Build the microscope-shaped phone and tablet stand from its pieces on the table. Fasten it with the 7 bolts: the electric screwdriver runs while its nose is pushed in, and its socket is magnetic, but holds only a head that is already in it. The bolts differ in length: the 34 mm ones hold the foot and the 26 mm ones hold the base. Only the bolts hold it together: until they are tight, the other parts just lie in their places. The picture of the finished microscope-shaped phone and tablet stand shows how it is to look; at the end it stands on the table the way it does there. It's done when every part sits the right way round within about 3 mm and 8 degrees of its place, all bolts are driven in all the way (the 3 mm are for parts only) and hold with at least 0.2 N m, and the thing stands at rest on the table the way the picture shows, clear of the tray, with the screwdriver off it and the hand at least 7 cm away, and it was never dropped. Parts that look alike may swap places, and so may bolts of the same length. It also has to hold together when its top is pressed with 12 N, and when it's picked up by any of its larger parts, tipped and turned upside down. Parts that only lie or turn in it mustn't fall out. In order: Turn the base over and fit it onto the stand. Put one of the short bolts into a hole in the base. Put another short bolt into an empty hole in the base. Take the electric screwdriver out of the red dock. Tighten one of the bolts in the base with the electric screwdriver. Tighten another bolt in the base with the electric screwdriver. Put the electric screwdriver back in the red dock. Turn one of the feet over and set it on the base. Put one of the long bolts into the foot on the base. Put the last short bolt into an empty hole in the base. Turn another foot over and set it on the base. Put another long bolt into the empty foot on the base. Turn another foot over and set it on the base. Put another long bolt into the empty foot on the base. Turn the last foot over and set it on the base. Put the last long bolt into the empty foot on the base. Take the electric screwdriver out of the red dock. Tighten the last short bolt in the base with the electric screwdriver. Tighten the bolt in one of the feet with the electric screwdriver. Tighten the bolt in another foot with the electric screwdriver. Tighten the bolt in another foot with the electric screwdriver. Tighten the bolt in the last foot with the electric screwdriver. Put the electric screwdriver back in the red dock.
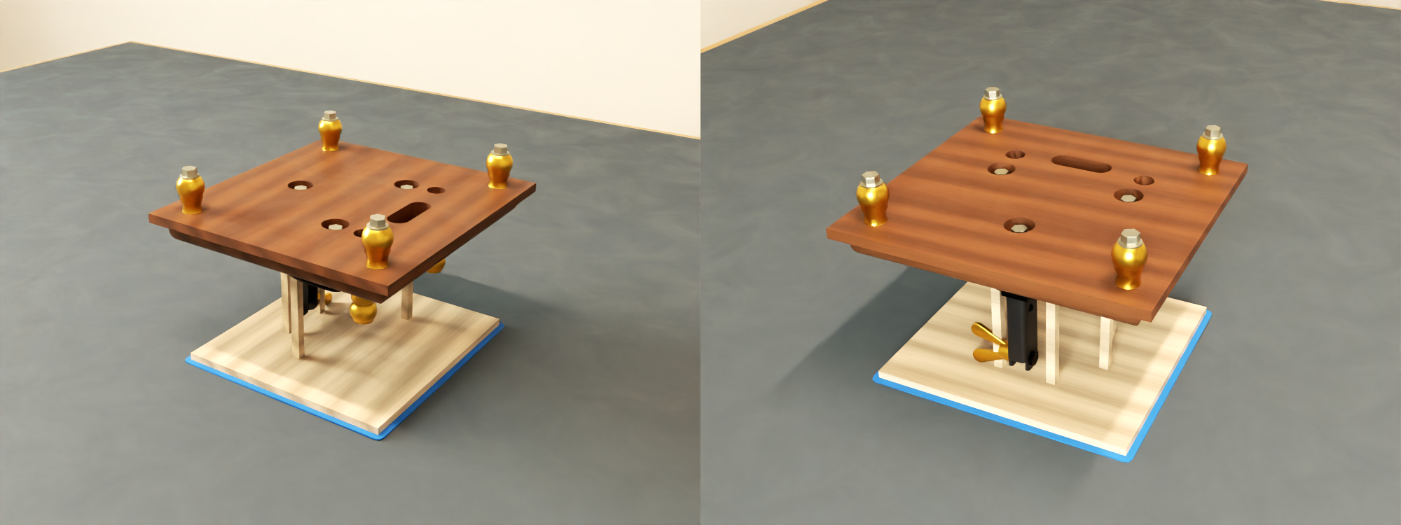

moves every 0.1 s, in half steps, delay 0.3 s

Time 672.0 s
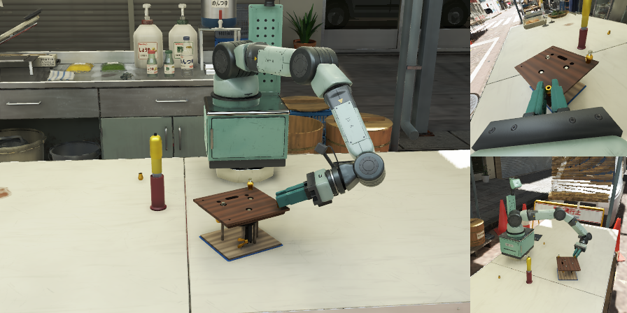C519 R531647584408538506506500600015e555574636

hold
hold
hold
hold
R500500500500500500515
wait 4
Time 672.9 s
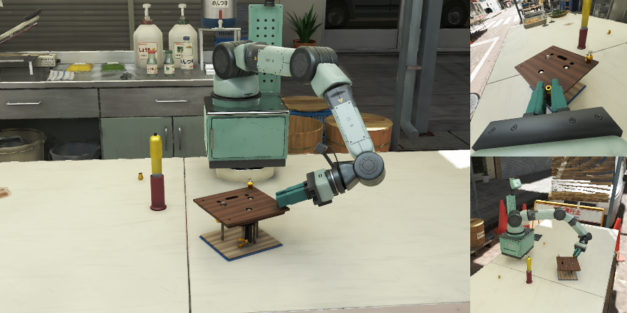C519 R531647584408538506506500600021e555573636

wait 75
R500498500
R500490500
R501480503
R506472515501502498500
R513468530499506497496
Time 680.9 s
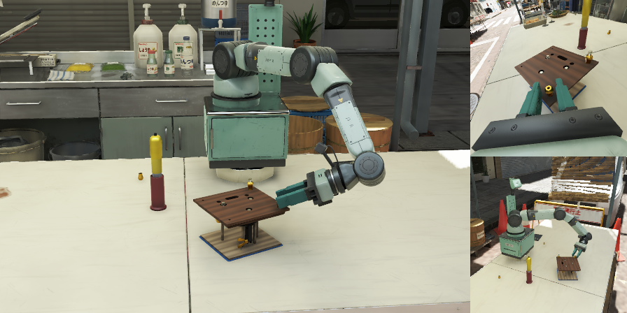C519 R531647584408538506506500600030e555573636

R523474549497510496500
R534482567498514495500
R541492582498518495500
R545498591497520494500
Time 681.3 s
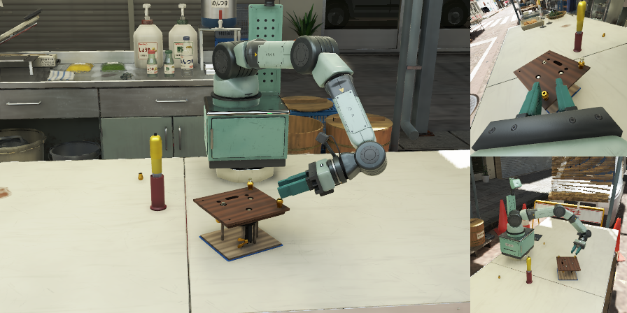C519 R533641588408539508509501600026e556567638

R547506597497518494500
R549512598498516495500
R545516596498516495500
R544518593498514495500
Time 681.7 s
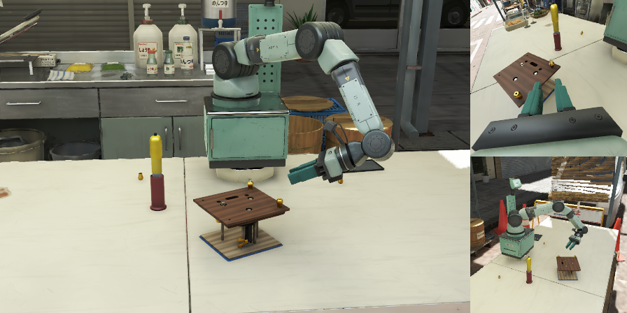C519 R542640606412544518521502598026e559558643

R544518589498514495500
R547520588498514495500
R544520589497514496500
R545522591497514496500
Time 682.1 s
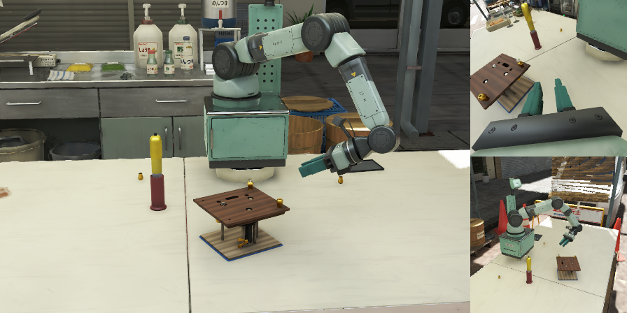C519 R551643626416547526531503595026e563553648

R546524590498514495500
R546526590498514495500
R544528586498514495500
R541528582498512495500
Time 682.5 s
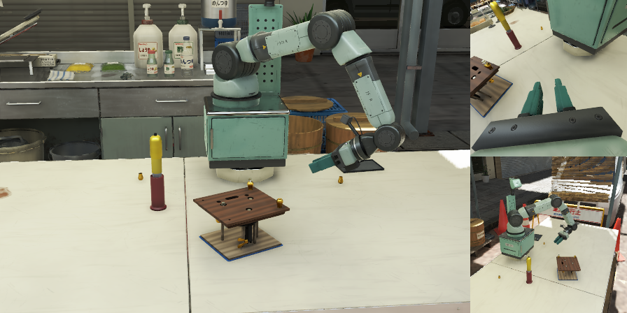C519 R560648645420550533540503592026e568552654

R541526582498512495500
R541524582497514496500
R542524585497514496500
R544524589498514495500
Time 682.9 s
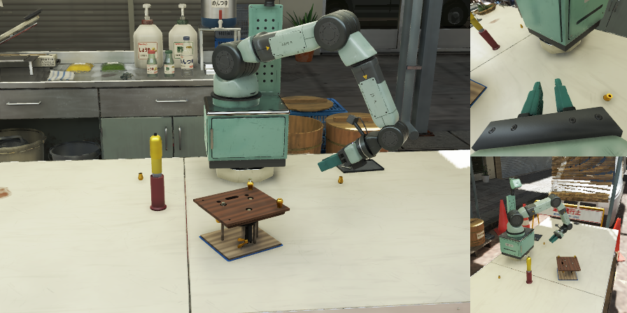C519 R570653663425554539548503588026e573553659

R547526592497514494500
R547526588497514494500
R546524585498514495500
R544524582498514495500
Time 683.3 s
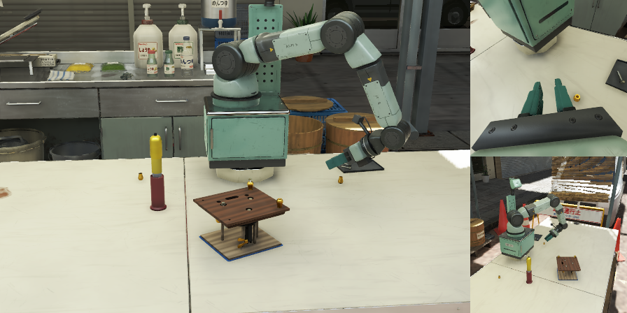C519 R579659682431557546557503582026e578555665

R543524583498514495500
R540522580497516494500
R541522578497516494500
R540522572497516494500
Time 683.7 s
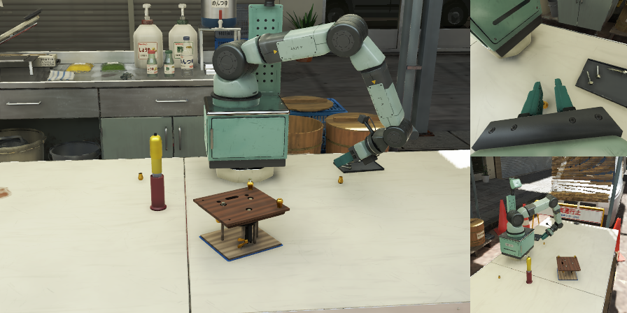C519 R588664700438560551565502576026e582558671

R532516557498514495500
R523508538500510496500
R513504521499506497500
R507500513
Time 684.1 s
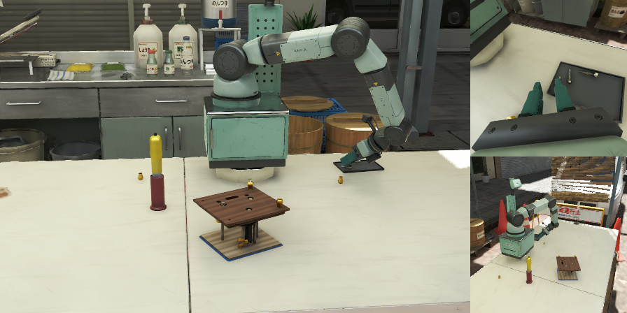C519 R597669716447563556573501568026e586561677

hold
hold
hold
hold
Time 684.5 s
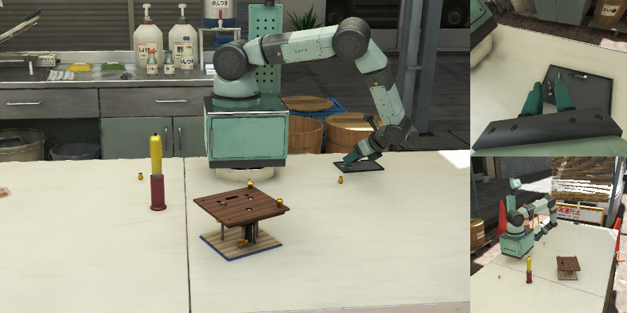C519 R599669721450565557575500566026e587562679

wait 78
R500500500500500500491
R500504500
R500506500500498500500
R499510502
R499512502500498500500
R499512502501498498500
R500512500
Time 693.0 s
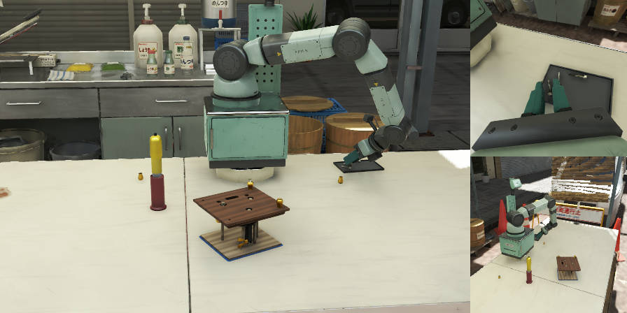C519 R599670721449565557575500566017e587562679

R500512500
R500510500
R500508500
R500506500
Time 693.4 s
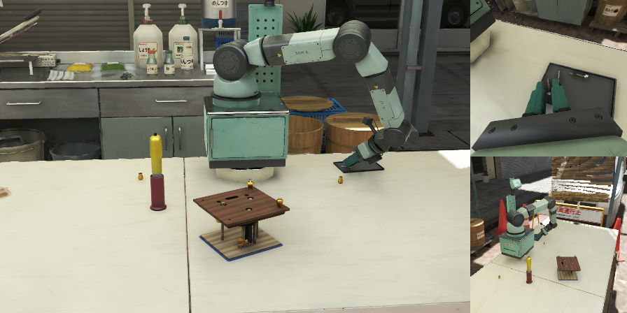C519 R599672721449565557574499567017e588564679

R500506500
R500508500
R501508498
R500500500
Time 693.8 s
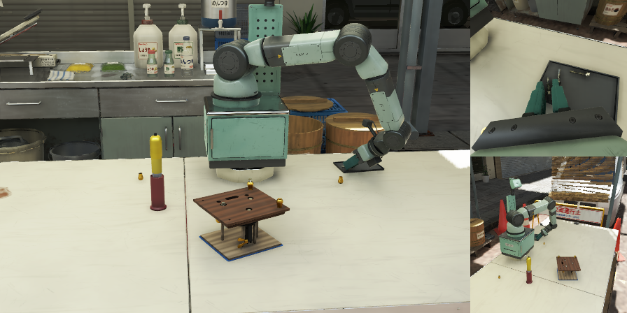C519 R599674721449565557574499567017e588566679

hold
hold
hold
hold
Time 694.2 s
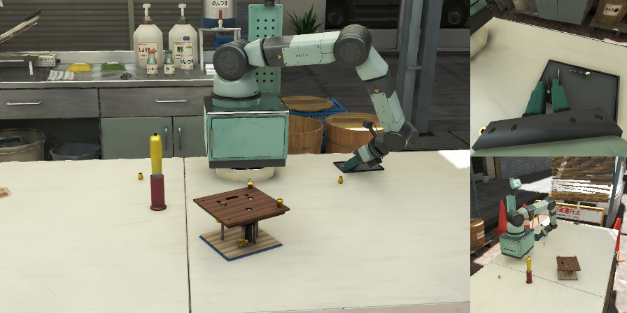C519 R599675721449564557574499567017e588567679

hold
hold
hold
R500500500500500500483
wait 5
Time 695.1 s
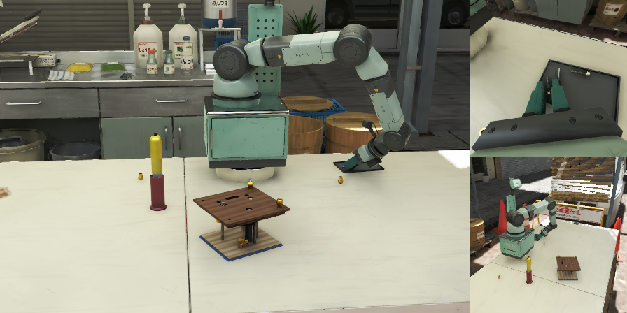C519 R599675721449565557574499567017e588566679

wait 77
R500498500
R501490498
R498480495497502501500
R494472483493506501500
R484470466488512500500
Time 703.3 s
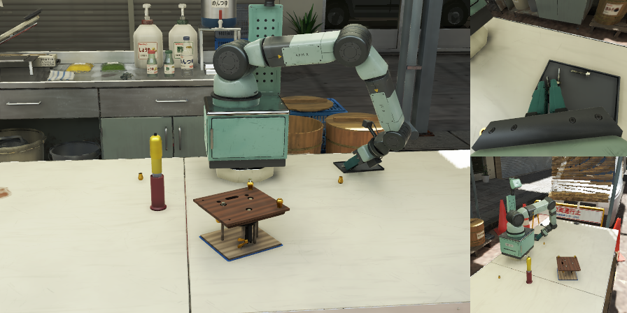C519 R599674721449565557574499567011e588566679

R471474441484522500500
R461478421479528500500
R458478415479528500500
R460476416479524500500
